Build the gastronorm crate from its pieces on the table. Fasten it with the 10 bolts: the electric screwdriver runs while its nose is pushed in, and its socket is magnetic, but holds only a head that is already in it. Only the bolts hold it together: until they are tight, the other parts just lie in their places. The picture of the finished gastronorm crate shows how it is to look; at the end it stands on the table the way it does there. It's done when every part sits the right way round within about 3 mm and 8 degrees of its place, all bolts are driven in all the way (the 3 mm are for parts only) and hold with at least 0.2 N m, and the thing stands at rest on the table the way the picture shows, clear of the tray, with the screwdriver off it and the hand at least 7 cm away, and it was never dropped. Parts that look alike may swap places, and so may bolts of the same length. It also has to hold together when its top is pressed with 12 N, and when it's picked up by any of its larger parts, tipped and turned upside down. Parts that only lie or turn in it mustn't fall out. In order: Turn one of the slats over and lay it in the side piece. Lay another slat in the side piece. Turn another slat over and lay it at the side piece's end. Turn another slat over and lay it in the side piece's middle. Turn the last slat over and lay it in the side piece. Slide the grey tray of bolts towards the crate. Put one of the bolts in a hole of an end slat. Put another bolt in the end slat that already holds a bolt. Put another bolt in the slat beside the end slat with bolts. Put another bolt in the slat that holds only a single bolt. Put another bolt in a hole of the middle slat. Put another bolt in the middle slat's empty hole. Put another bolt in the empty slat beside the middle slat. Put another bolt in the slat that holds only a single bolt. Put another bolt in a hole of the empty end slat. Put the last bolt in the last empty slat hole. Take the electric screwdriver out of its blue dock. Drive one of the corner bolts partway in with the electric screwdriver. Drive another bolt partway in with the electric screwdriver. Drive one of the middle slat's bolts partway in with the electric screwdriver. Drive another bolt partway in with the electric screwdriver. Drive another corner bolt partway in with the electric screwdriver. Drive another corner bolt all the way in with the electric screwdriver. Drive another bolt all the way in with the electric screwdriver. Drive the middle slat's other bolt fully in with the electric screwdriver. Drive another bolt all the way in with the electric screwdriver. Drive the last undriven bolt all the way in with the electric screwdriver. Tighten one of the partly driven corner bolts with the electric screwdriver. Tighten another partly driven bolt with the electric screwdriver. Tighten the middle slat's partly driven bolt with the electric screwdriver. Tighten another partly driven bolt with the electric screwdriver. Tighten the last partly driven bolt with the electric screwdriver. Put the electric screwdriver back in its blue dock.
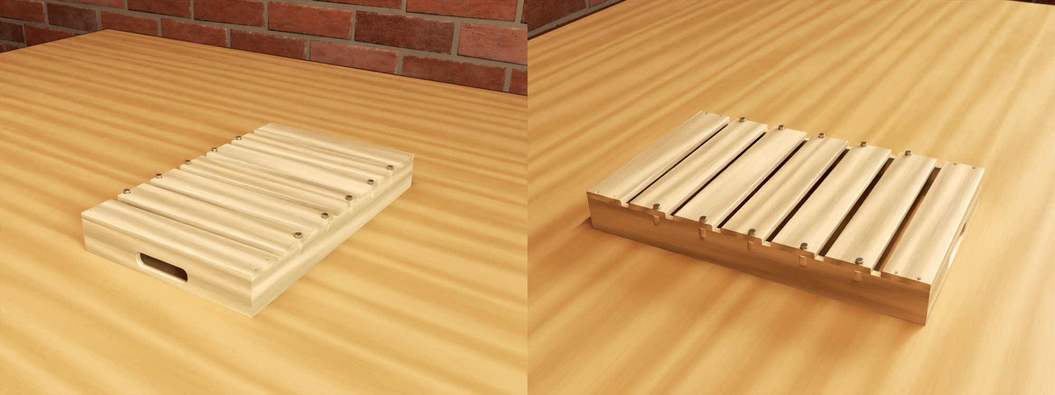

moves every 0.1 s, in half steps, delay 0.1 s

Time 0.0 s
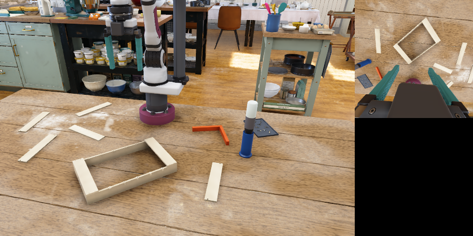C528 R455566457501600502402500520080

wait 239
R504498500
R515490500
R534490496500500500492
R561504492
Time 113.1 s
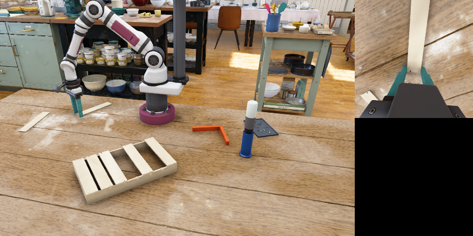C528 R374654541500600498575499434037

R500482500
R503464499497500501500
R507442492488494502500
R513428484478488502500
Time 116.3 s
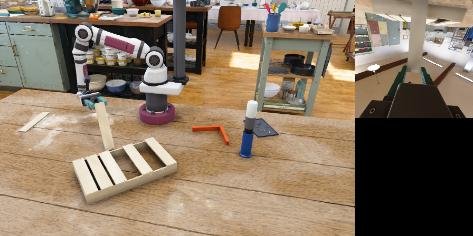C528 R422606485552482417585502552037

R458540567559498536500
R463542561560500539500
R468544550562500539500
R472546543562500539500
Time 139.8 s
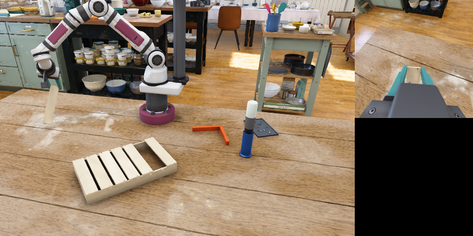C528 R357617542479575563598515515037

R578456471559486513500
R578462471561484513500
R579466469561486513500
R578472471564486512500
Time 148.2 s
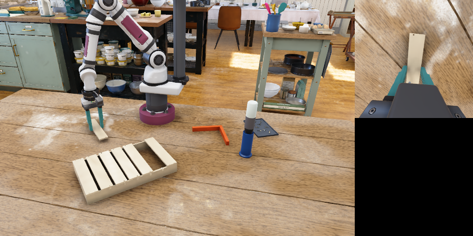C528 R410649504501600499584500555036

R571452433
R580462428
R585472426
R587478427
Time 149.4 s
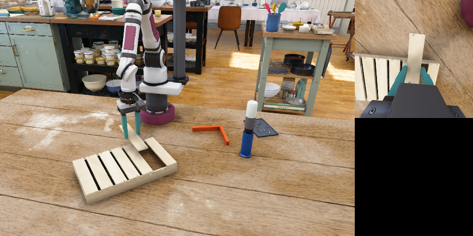C528 R458635462500600500585500553036

R562522445
R543526461497502497500
R521526478
R508524490
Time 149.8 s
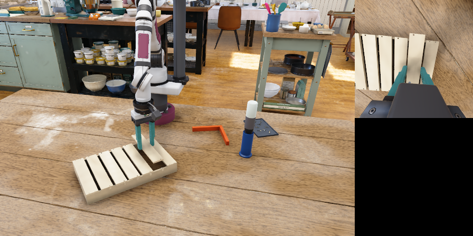C528 R471639451501600500585499553036

R501518496
R498512499
hold
R500502500
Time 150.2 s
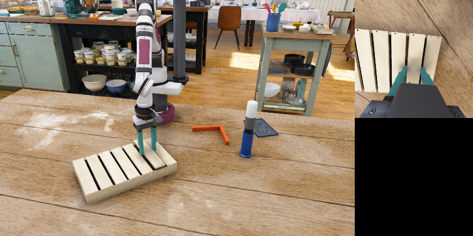C528 R472643449502600499585499552036

hold
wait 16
R500502500
R501504498
R501504498
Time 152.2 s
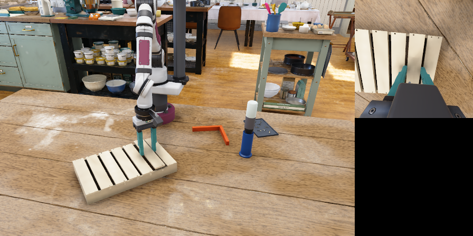C528 R472643449502600499585499552036

R500504500500500500514
R499502502500500500507
hold
hold
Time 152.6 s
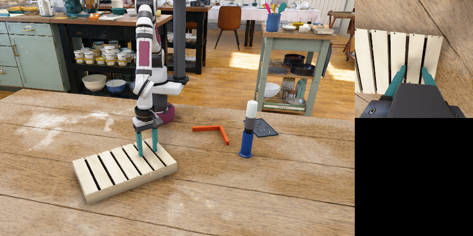C528 R472644449501600499585499552049

hold
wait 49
R502492501500498500500
R504478501
R518466509499490497492
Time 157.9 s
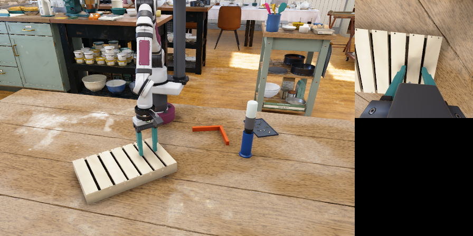C528 R472643449501600499585499553043

R544458524495474490500
R571460539495462485487
R588468550494460483500
R596476555496462483492
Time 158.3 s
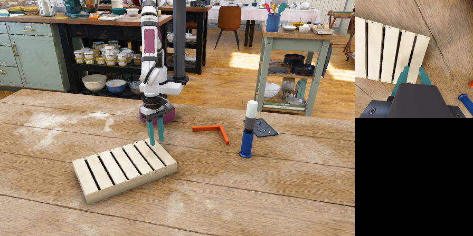C528 R483635455508600496573496568028

R598482556496462483500
R601486555498464484492
R602490557498466484500
R604492558498466484500
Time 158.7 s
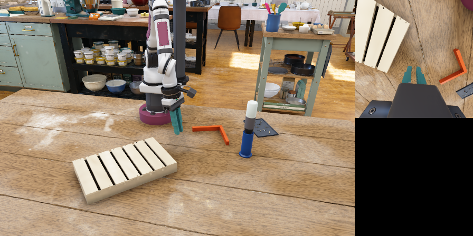C528 R503631467519598496553493585012

R603490556497466481500
R599490554497466481500
R596492557498466484500
R598496558498466484500
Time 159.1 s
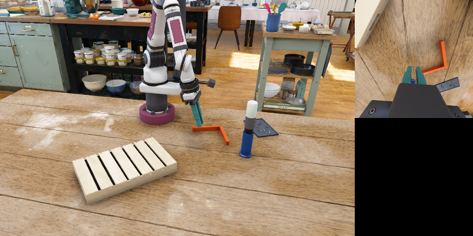C528 R524629479529596498531492595012

R599500559498466484500
R601502559496466483500
R601504559497464481500
R600508557497462481500
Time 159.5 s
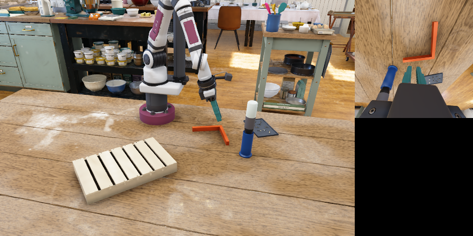C528 R544629492537593503507494600012

R599510554497462481500
R592514549497462481500
R576516543496464483500
R556518533497472486500
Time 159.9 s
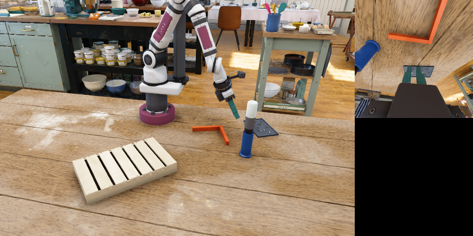C528 R563631504545588511480498598012

R535520520499482491500
R518518509500492494500
hold
hold
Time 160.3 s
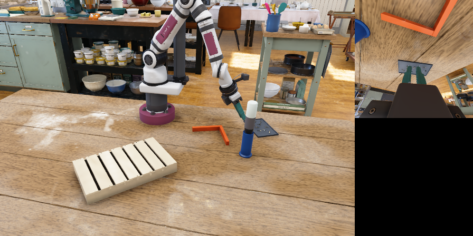C528 R569635508549586515469501595012

hold
hold
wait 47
R502500501499496502500
R506496502497488503500
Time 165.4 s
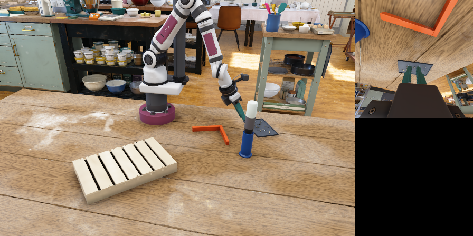C528 R569635508549586515469501595012

R510494506496478505500
R518496509493468506500
R524500510493460508503
R531500510494458509500
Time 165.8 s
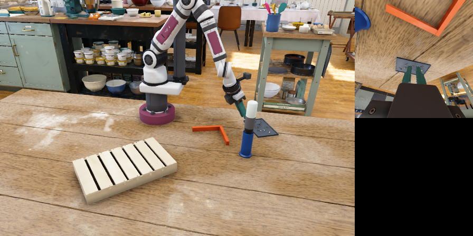C528 R571634509544588520456502590012

R531502508495458507496
R530506505496458505500
R530506501499456504492
R529508496500456504500
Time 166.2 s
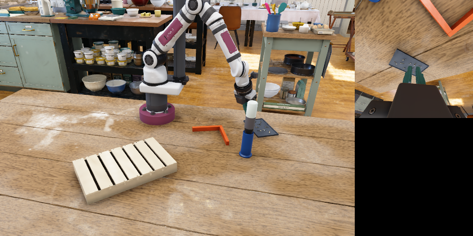C528 R576635512532591528430502572006

R530510495501456503495
R532512491502458501500
R530514488502458501500
R528516483504458500500
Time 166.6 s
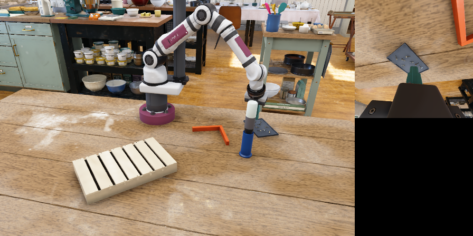C528 R581637511519591537412499547000

R525520480507458498500
R525522475508458497500
R521524474508458497500
R518524475508460497500
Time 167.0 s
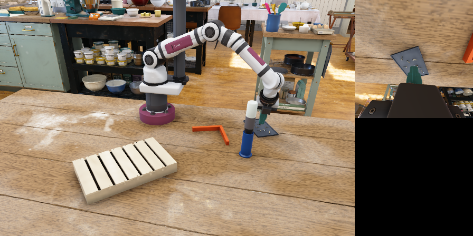C528 R586641507506589545402498517000

R514528480508466497500
R512532485506478496500
R507532492503488497500
R504524495
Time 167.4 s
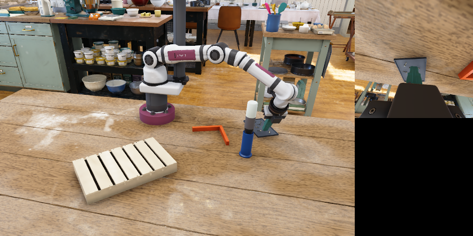C528 R587646503496586550400500493000

R503516499
R502510501
R502506501
R502504501
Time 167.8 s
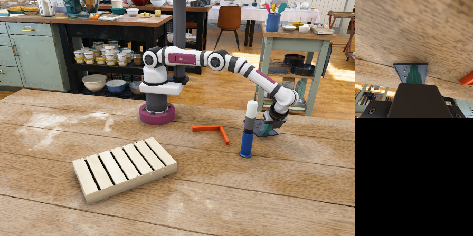C528 R588650502496586551400500491000

R500502500
hold
hold
hold
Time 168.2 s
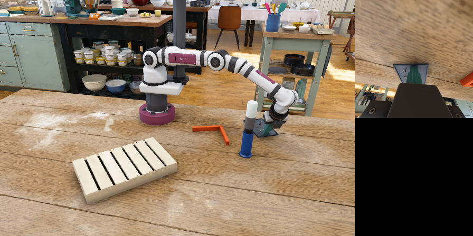C528 R588650502496586550400501491000

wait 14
R501502498
R499502497
R498502493496500499500
R500502489494500500500
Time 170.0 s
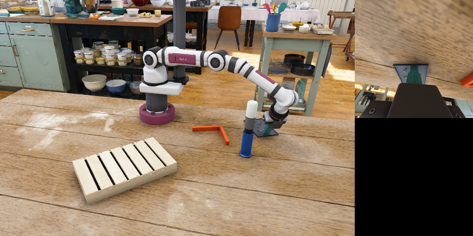C528 R588650502496586551400501491000

R501502486492500499500
R502502479492500499500
R503502471487500499500
R502504467486500499500
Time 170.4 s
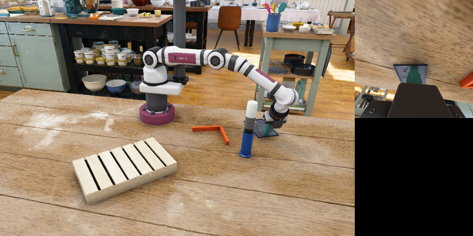C528 R588650500496588547400501491000

R503504465484500498500
R503504465484500498500
R502504462483500500500
R503504460483500500500
